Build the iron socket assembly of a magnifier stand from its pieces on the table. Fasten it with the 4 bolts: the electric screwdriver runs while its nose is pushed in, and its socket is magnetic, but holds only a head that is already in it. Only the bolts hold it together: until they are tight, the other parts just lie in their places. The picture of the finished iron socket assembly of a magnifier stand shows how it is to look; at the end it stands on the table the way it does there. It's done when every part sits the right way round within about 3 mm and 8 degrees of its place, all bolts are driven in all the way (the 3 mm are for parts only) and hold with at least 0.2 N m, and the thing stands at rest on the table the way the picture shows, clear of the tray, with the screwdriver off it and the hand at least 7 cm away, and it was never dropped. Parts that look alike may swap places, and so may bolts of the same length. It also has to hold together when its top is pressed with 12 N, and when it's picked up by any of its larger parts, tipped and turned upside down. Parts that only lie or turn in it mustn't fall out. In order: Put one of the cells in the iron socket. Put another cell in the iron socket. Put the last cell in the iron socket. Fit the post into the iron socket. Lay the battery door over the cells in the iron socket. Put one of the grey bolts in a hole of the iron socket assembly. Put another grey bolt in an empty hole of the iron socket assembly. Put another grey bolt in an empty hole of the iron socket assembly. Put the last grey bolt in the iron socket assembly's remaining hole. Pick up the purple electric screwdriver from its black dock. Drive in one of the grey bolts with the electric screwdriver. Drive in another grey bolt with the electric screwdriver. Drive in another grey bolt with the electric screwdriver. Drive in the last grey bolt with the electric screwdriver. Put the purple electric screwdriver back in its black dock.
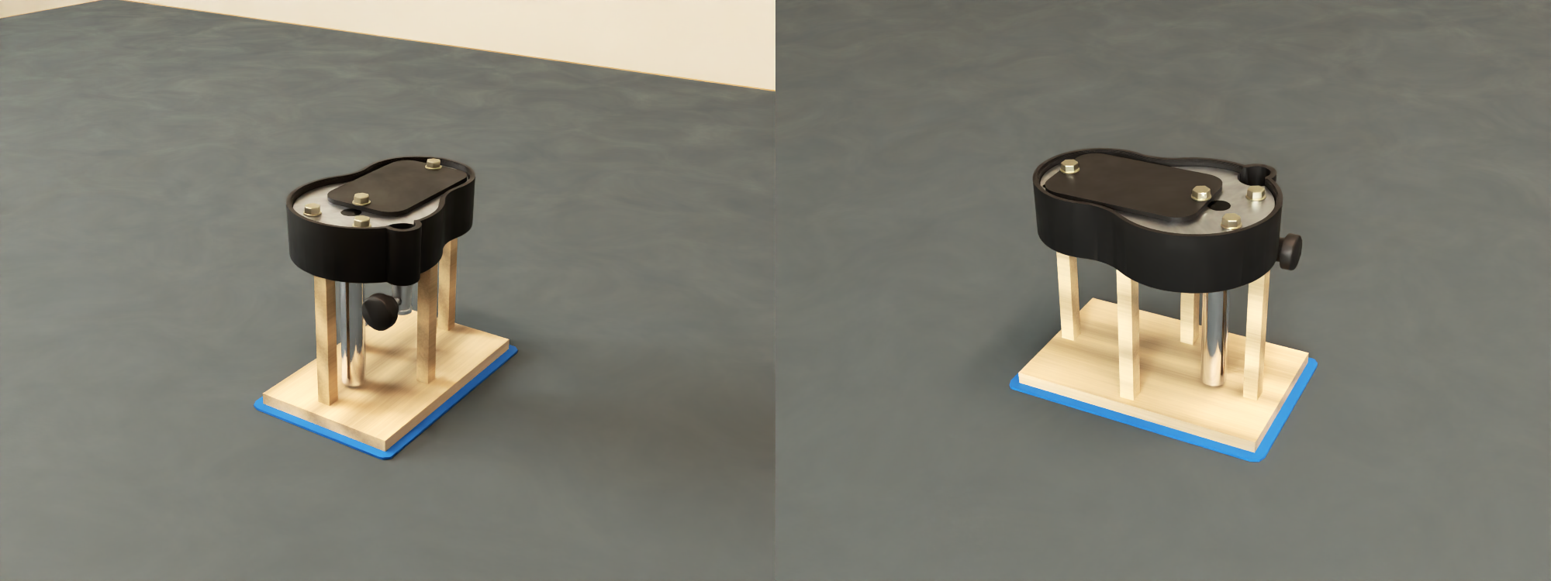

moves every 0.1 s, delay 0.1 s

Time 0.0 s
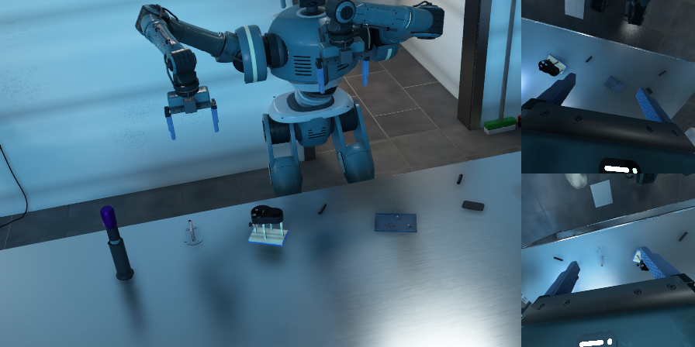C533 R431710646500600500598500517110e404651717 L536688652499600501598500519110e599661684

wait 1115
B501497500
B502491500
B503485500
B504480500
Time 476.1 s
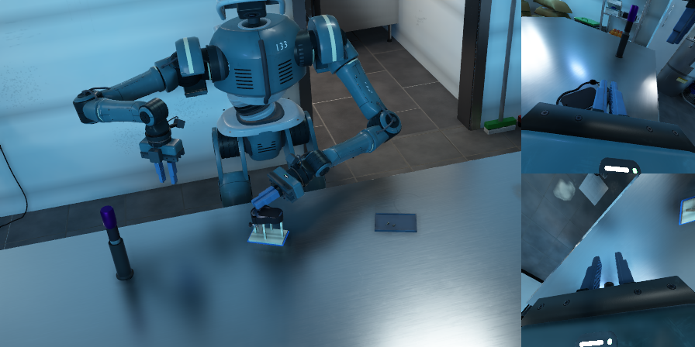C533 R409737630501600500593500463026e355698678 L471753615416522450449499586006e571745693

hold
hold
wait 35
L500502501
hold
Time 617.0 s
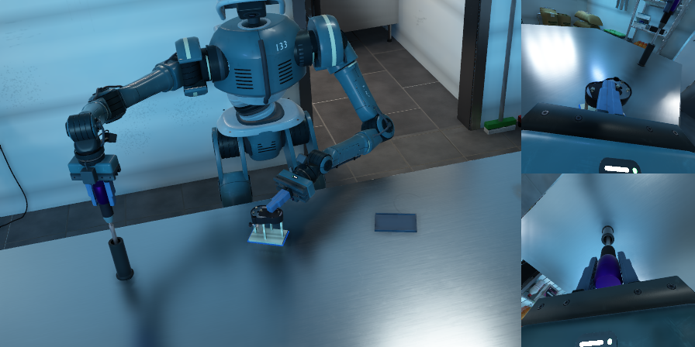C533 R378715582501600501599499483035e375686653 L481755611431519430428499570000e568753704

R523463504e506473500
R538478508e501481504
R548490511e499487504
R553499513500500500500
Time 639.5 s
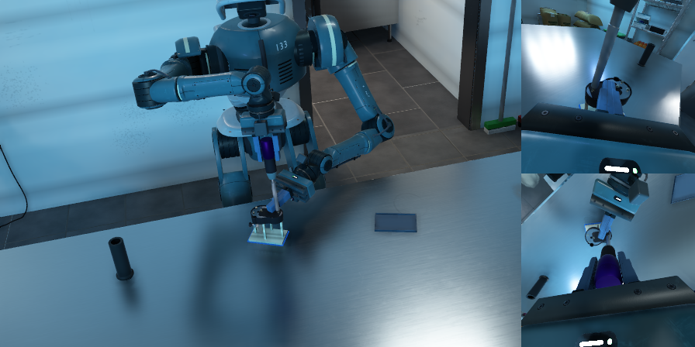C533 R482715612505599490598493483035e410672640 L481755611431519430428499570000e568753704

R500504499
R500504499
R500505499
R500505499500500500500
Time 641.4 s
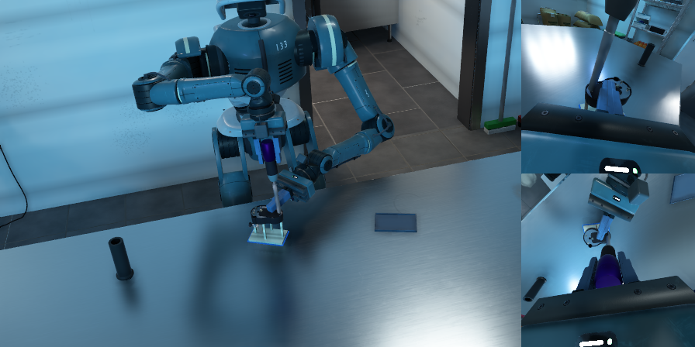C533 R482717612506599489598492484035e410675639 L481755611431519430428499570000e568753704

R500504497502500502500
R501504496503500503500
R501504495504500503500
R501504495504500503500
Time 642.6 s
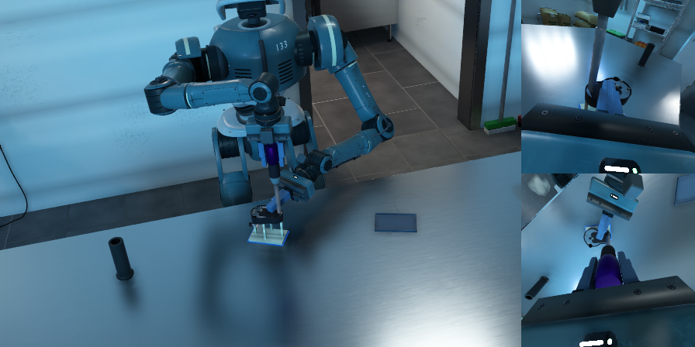C533 R484717608501600499599499483035e417676638 L481755611431519430428499570000e568753704

R499505500
hold
hold
hold
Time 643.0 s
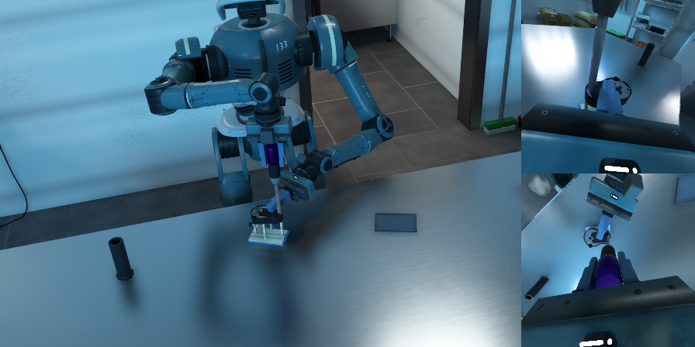C533 R484717608501600499599499483035e417676638 L481755611431519430428499570000e568753704

hold
hold
hold
hold
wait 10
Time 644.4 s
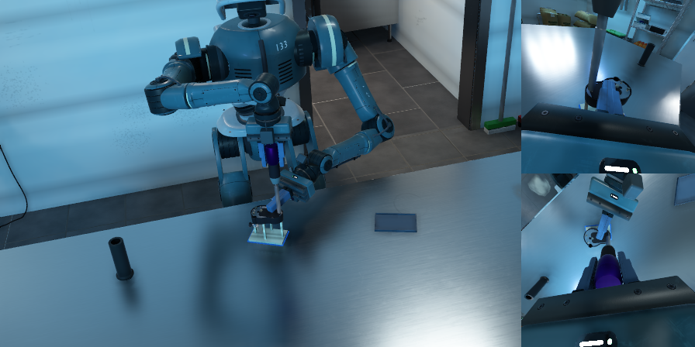C533 R484717608501600499599499483035e417676638 L481755611431519430428499570000e568753704

hold
hold
hold
hold
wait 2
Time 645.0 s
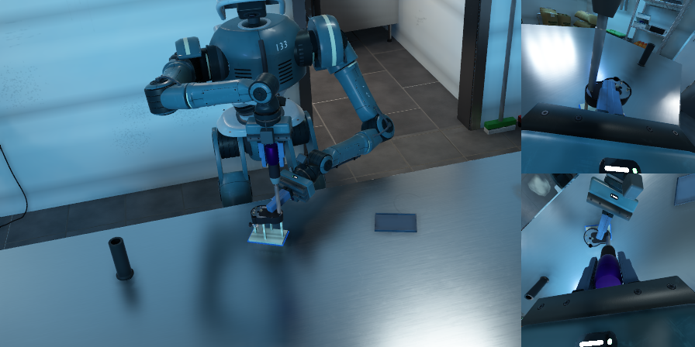C533 R484717608501600499599499483035e417676638 L481755611431519430428499570000e568753704

hold
hold
hold
Re503517497
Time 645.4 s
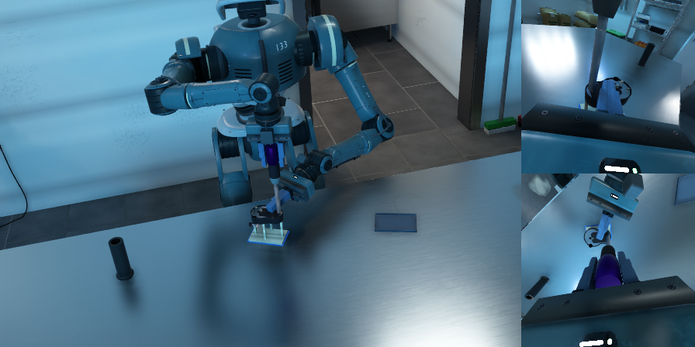C533 R484717608501600499599499483035e417676638 L481755611431519430428499570000e568753704

hold
hold
hold
hold
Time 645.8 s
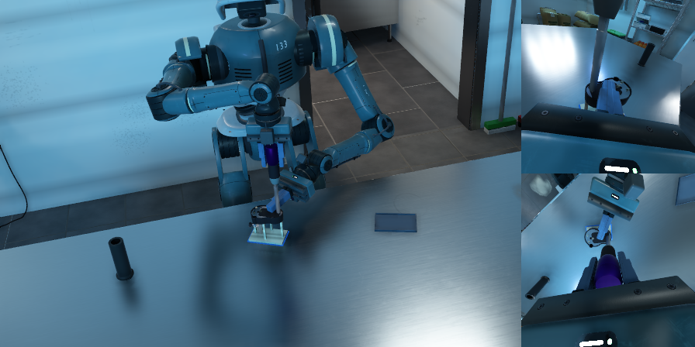C533 R484717608501600500599499483035e418680637 L481755611431519430428499570000e568753704

R500505499
hold
hold
hold
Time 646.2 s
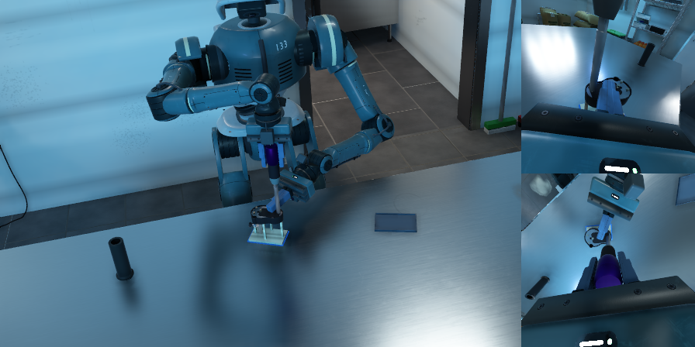C533 R484718608500600500599499483035e418680637 L481755611431519430428499570000e568753704

hold
hold
R500505499
hold
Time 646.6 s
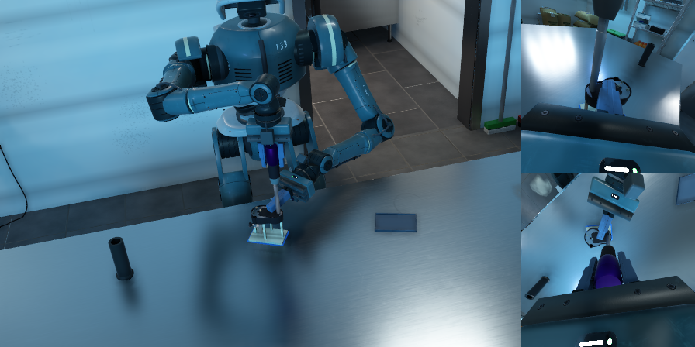C533 R484718608500600500599500483035e418680637 L481755611431519430428499570000e568753704

hold
hold
hold
hold
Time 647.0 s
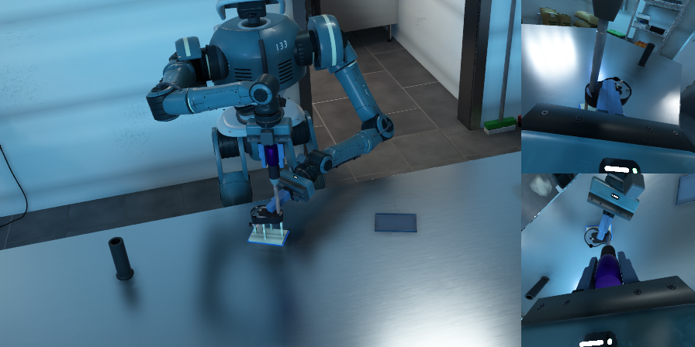C533 R484718608500600500599500483035e418681637 L481755611431519430428499570000e568753704

hold
hold
hold
hold
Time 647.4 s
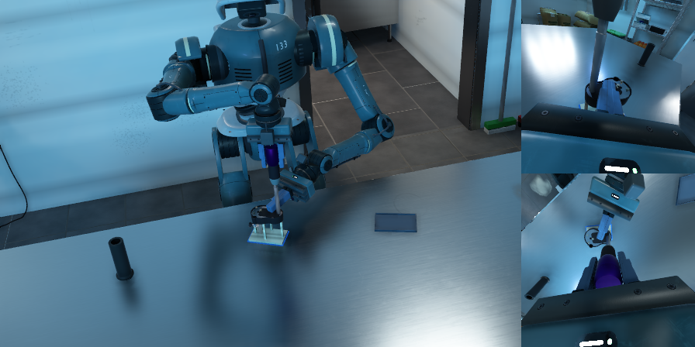C533 R484718608500600500599500483035e418681637 L481755611431519430428499570000e568753704

R500505499
hold
hold
hold
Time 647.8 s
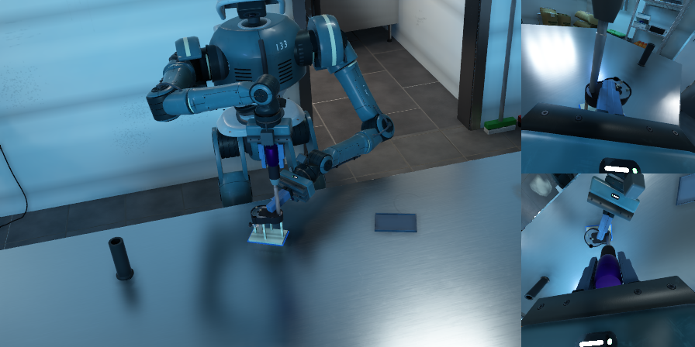C533 R484718608500600500599500483035e418681637 L481755611431519430428499570000e568753704

hold
R500505499
hold
hold
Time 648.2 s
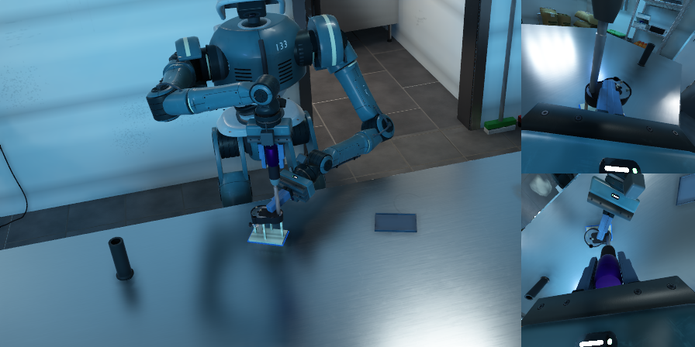C533 R484718608500600500599500483035e418681637 L481755611431519430428499570000e568753704

hold
R500505500
hold
R500505499
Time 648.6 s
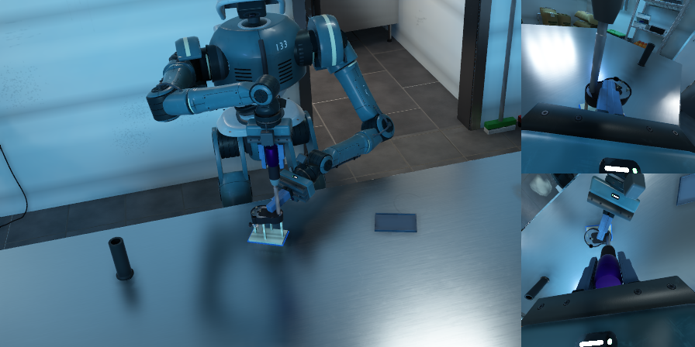C533 R484718608500600500599500483035e418681637 L481755611431519430428499570000e568753704

hold
hold
hold
Re500507499
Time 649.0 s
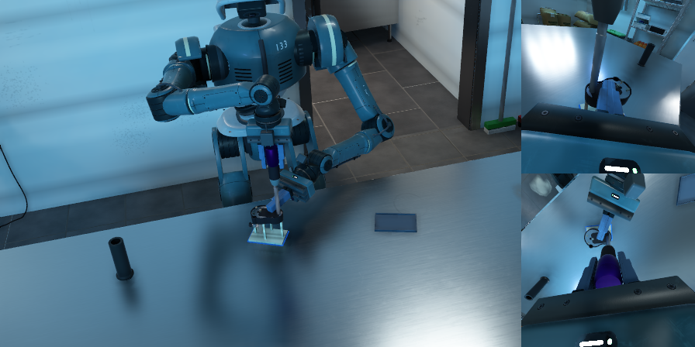C533 R484718608500600500599500483035e418681637 L481755611431519430428499570000e568753704

hold
hold
hold
hold
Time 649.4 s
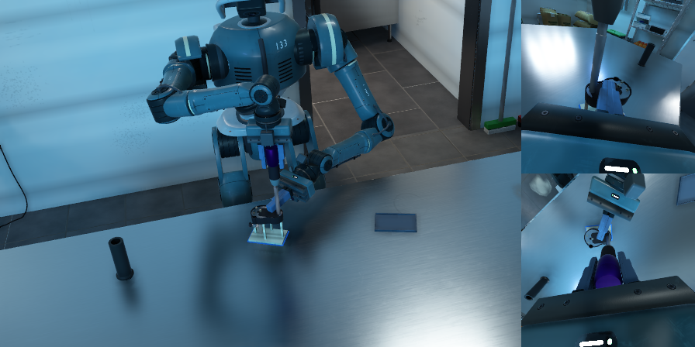C533 R484718608500600500599500483035e418682637 L481755611432519430428499570000e568752704

hold
hold
hold
hold
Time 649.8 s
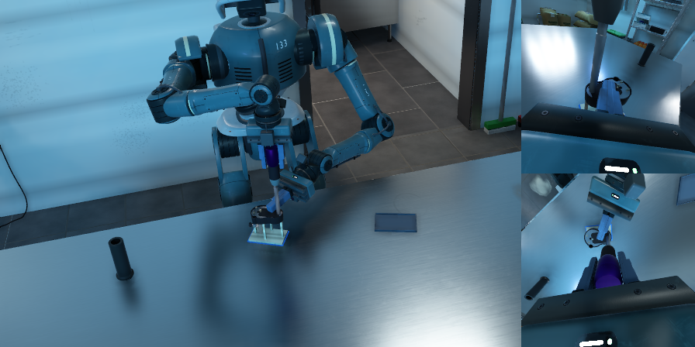C533 R484718608500600500599500483035e418682637 L481755611431519430428499570000e568752704

hold
hold
hold
hold
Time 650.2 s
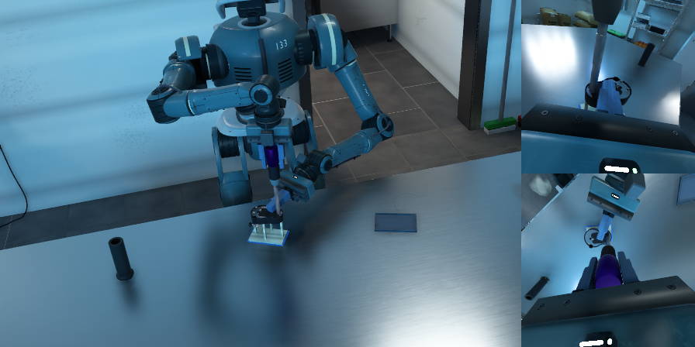C533 R484718608500600500599499483035e418682637 L481755611432519430428499570000e568752704

hold
hold
hold
hold
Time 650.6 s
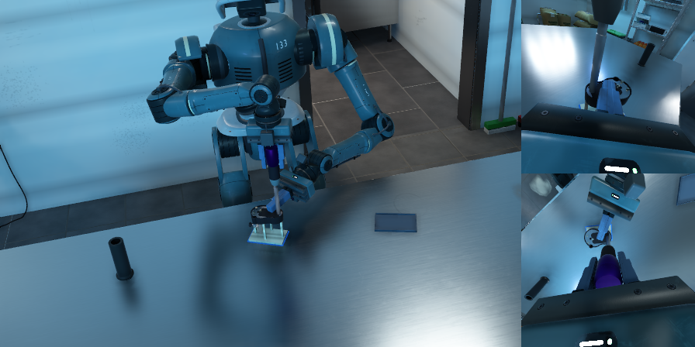C533 R484718608500600500599499483035e418682637 L481755611432519430428499570000e568752704

hold
hold
hold
hold
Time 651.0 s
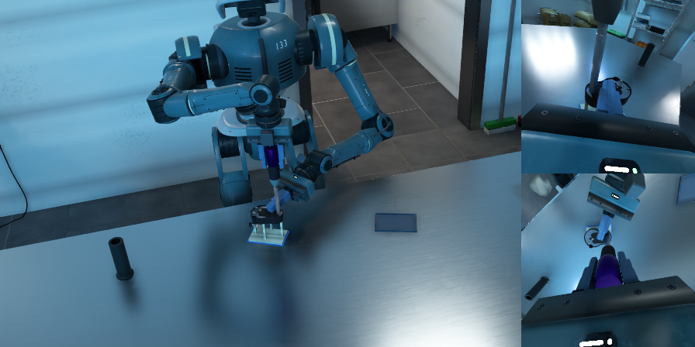C533 R484718608500600500599500483035e418682637 L481755611432519430428499570000e568752704

hold
hold
hold
hold
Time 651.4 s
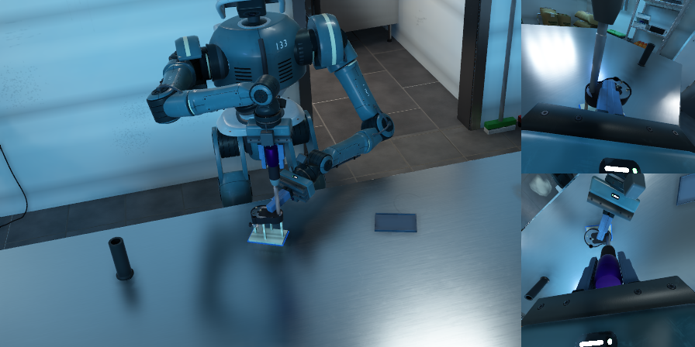C533 R484718608500600500599500483035e418682637 L481755611432519430428499570000e568752704

hold
hold
hold
hold
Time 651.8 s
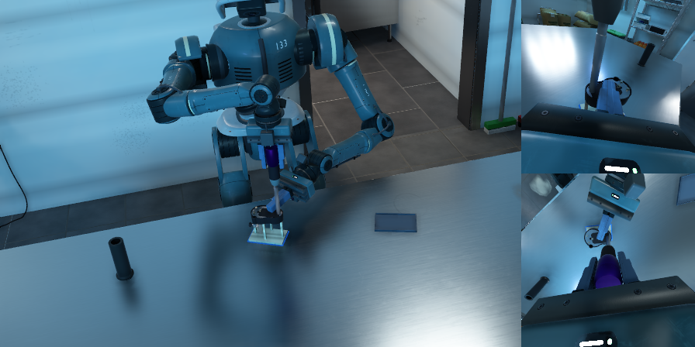C533 R484718608500600500599500483035e418682637 L481755611432519430428499570000e568752704

hold
hold
hold
hold
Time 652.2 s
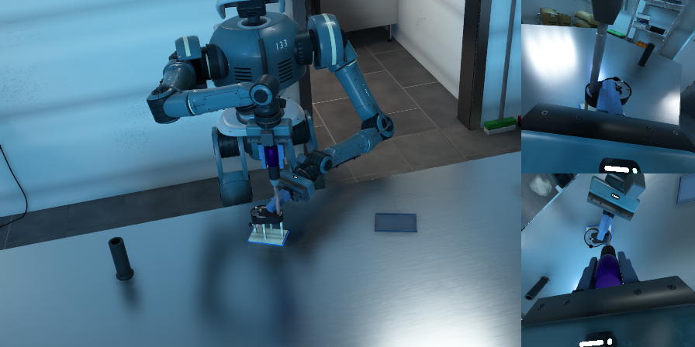C533 R484718608500600500599500483035e418682637 L481755611432519430428499570000e568752704

hold
hold
hold
hold
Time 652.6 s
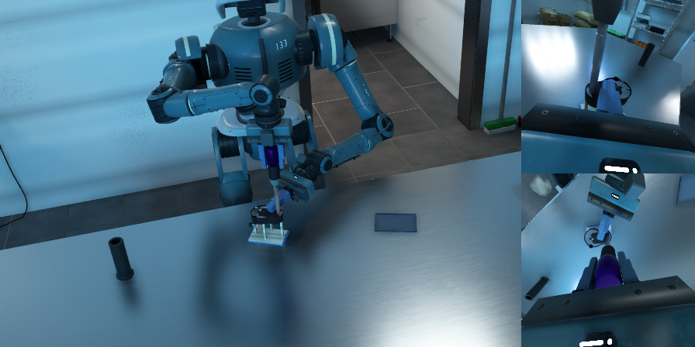C533 R484718608500600500599500483035e418682637 L481755611432519430428499570000e568752704

hold
hold
hold
hold
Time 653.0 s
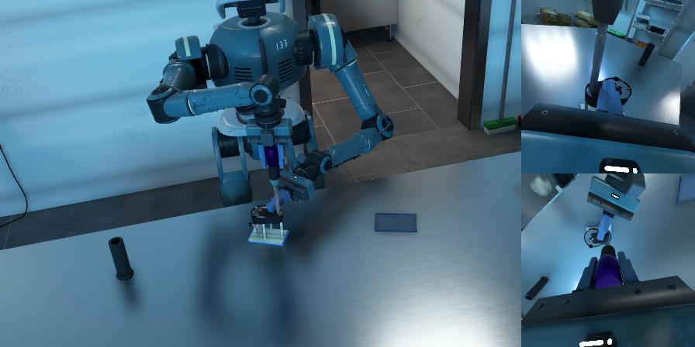C533 R484718608500600500599500483035e418682637 L481755611432519430428499570000e568752704

hold
hold
hold
hold
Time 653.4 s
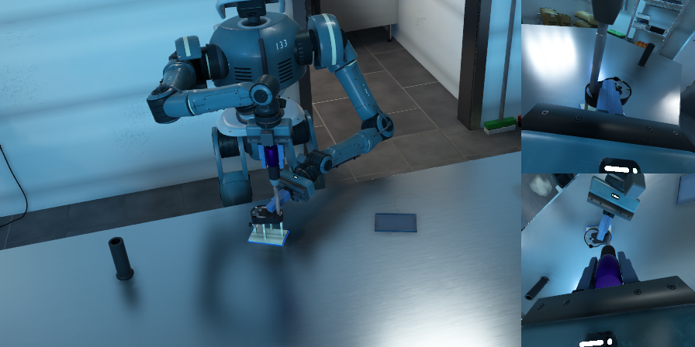C533 R484718608500600500599500483035e418682637 L481755611432519430428499570000e568752704

hold
hold
hold
hold
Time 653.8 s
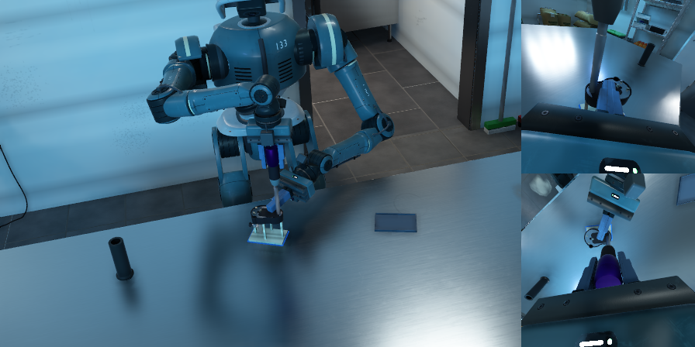C533 R484718608500600500599500483035e418682637 L481755611432519430428499570000e568752704

hold
hold
hold
hold
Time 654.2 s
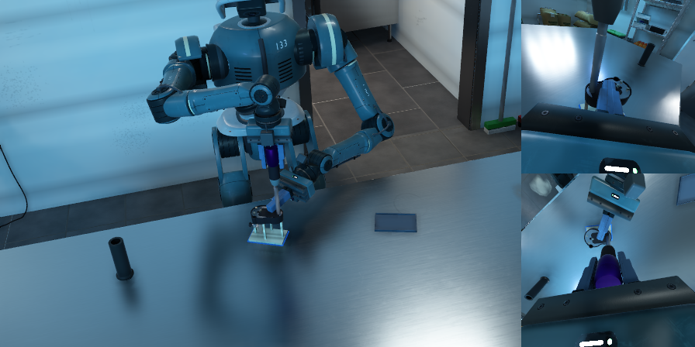C533 R484718608500600500599500483035e418682637 L481755611432519430428499570000e568752704

hold
hold
hold
hold
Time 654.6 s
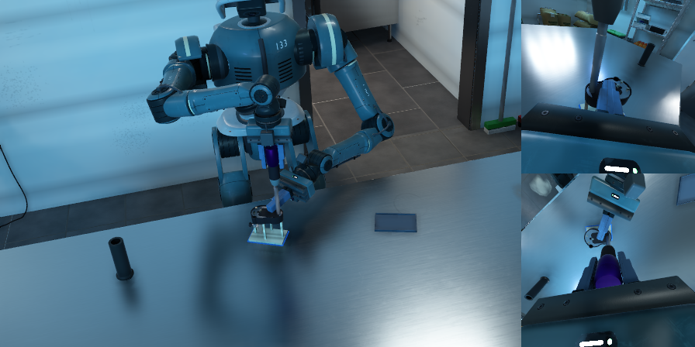C533 R484718608500600500599500483035e418682637 L481755611432519430428499570000e568752704

hold
hold
hold
hold
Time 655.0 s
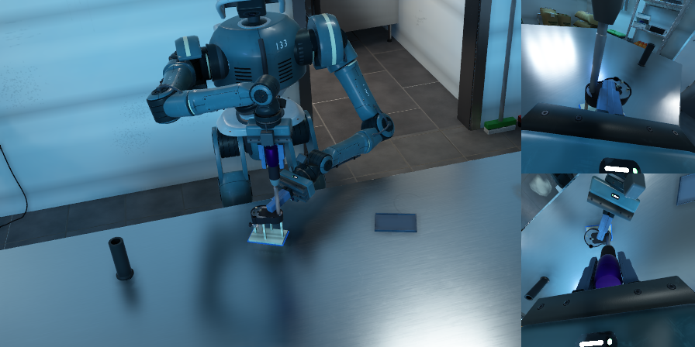C533 R484718608500600500599500483035e418682637 L481755611432519430428499570000e568752704

hold
hold
hold
hold
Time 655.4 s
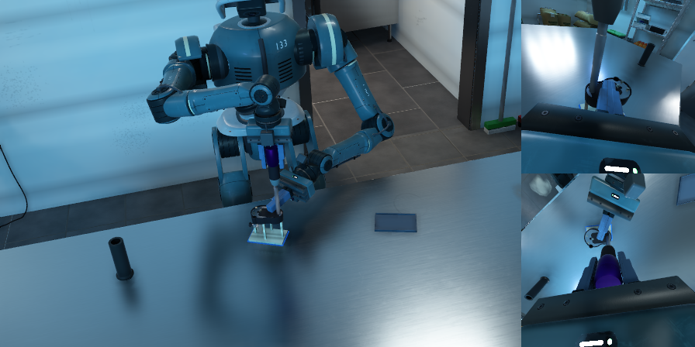C533 R484718608500600500599500483035e418682637 L481755611432519430428499570000e568752704

hold
hold
hold
hold
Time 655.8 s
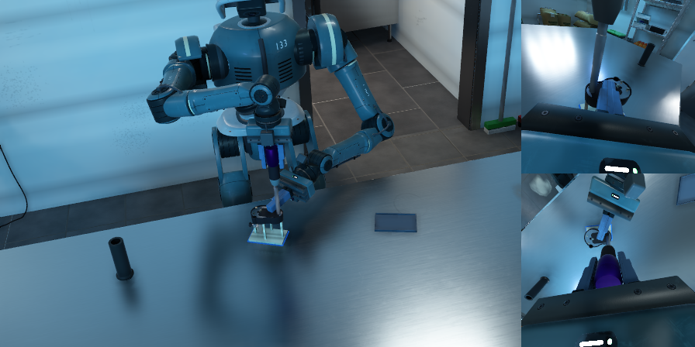C533 R484718608500600500599500483035e418682637 L481755611432519430428499570000e568752704

hold
hold
hold
hold
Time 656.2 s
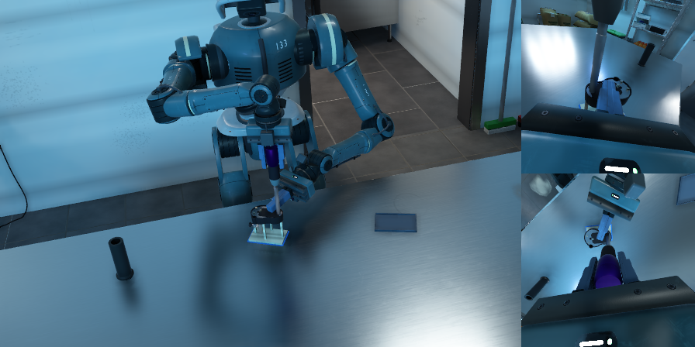C533 R484718608500600500599500483035e418682637 L481755611432519430428499570000e568752704

hold
hold
hold
hold
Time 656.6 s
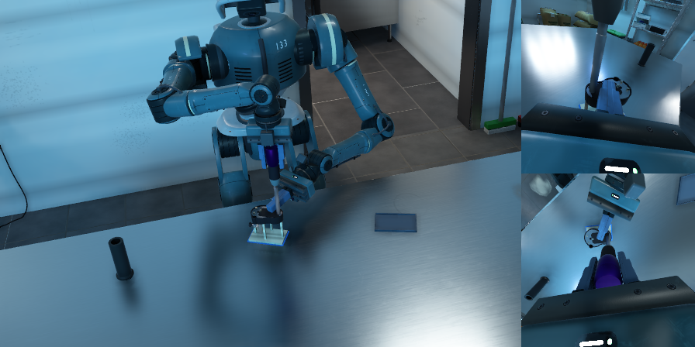C533 R484718608500600500599500483035e418682637 L481755611432519430428499570000e568752704

hold
hold
hold
hold
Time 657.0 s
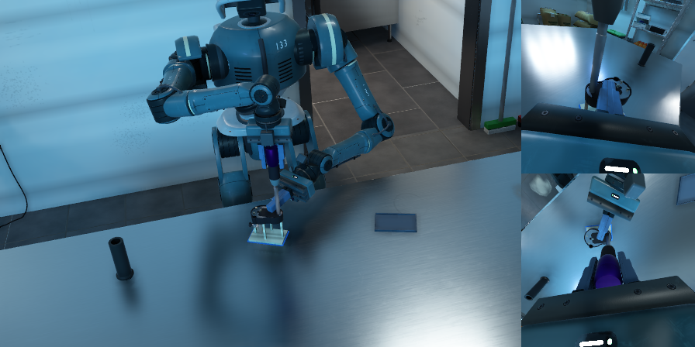C533 R484718608500600500599500483035e418682637 L481755611432519430428499570000e568752704

hold
hold
hold
hold
